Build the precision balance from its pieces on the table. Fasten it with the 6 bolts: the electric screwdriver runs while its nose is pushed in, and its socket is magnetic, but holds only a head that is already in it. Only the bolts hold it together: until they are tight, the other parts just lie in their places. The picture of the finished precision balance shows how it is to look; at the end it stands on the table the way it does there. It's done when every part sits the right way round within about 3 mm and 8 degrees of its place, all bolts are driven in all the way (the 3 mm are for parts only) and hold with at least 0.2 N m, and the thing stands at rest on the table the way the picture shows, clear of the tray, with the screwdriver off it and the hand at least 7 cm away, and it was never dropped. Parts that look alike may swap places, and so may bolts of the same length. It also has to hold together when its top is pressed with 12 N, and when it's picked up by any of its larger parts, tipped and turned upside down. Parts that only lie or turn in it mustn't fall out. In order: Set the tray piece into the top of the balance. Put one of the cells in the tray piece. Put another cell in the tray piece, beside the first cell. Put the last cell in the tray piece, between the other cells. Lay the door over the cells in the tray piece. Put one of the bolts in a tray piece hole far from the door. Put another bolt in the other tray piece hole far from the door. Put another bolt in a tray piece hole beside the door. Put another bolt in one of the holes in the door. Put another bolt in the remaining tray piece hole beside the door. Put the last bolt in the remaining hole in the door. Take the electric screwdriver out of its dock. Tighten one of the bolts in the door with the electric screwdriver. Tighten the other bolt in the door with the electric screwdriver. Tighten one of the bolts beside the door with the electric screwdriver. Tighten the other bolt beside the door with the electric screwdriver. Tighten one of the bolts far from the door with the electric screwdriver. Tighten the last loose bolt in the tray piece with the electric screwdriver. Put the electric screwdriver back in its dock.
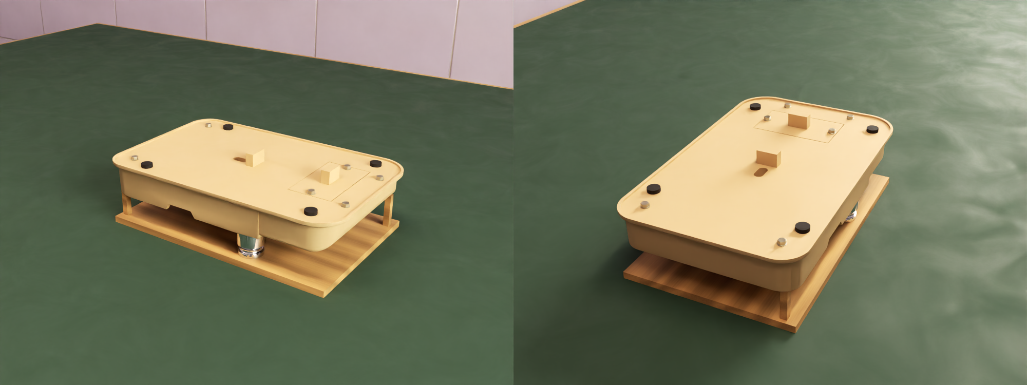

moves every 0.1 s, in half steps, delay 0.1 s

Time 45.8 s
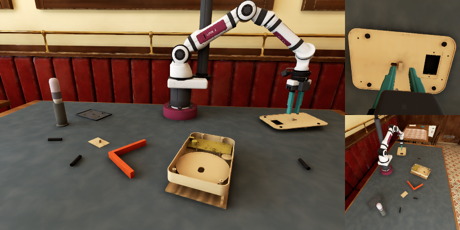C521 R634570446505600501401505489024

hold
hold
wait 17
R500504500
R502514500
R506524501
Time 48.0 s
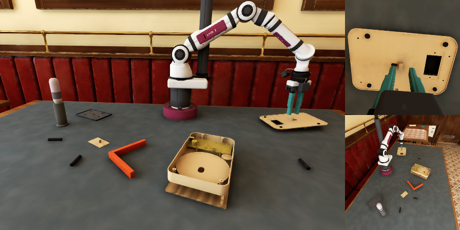C521 R634571446506600501401506489024

R508528502
R506528501
R502522500
R500514500
hold
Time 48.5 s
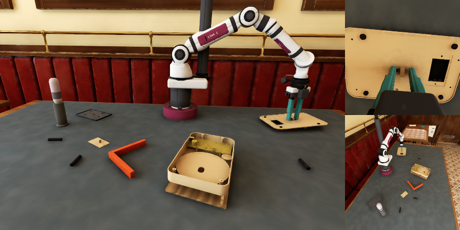C521 R635578446505600501401506489024

hold
hold
R500500500500500500475
hold
hold
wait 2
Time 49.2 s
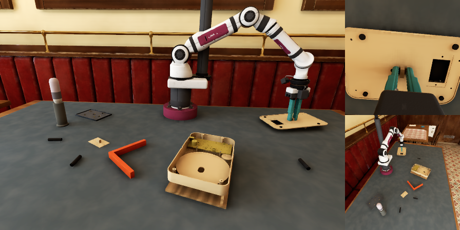C521 R635578446506600501401506489007

hold
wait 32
R500494500
R502482502
R500468498
R497452485500506500500
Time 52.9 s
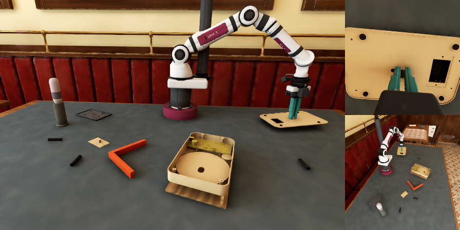C521 R635574446506600501401506489007

R488446467500514500500
R475460442500526502500
R460476421500536502500
R450484413502542502500
R442484411502544502500
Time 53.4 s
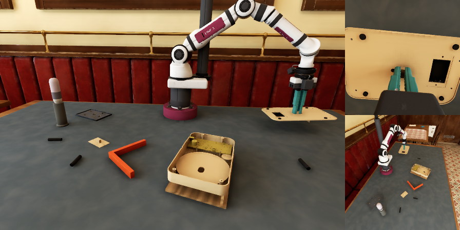C521 R627564429506600501401506515007

R436484412500546502500
R431482415499546504500
R424482418499548504500
R420480421500548502500
R416478427502548502500
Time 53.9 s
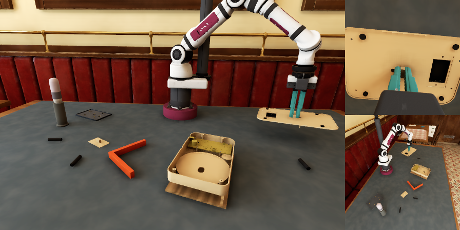C521 R608559407505600500417504555007

R416478431501548504500
R411478434501548504500
R408478439500550502500
R404480449500550502500
R399482456501550504500
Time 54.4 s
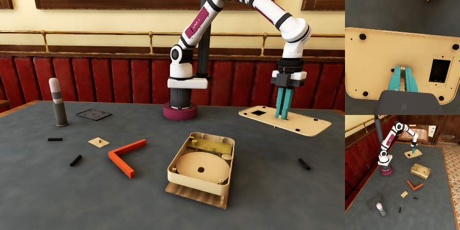C521 R584553390504600499450503587007

R398484460501550504500
R397488466501552504500
R394496471502554502500
R391504475502554502500
R390512481501554504500
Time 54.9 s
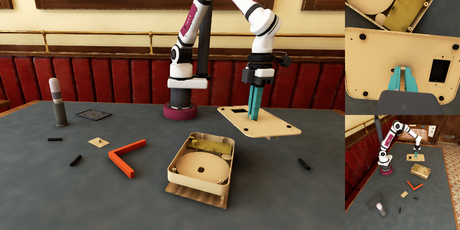C521 R555551381503600500497500600007

R391520487501552504500
R399528495502548502500
R418534500502540502500
R453532501499524504500
R480526500499510504500
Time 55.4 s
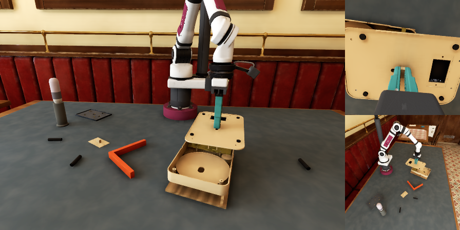C521 R532559379502600500535499594007

R494514501
hold
hold
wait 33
R497500495
R494502491500500498500
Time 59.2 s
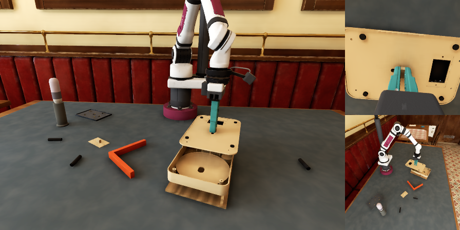C521 R531561379501600500536500593007

R490502480
R485504464
R481506453
R478506447498500498500
R476506444
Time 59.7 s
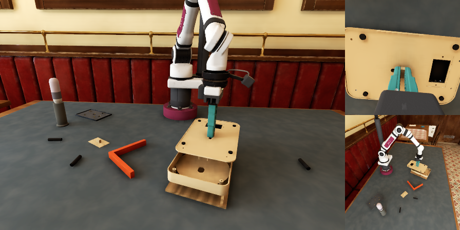C521 R528562371502600501536498593007

R478506447
R482504458498500500500
R489504473
R494504487
R497506495500500500500
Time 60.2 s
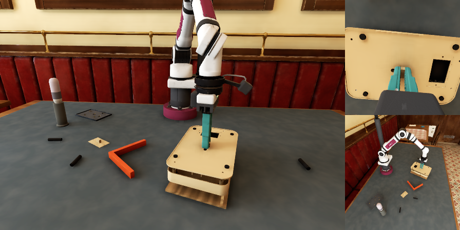C521 R523563360503600500536498593007

R498508500
R500510500
R504510503
R506508503
R506506503
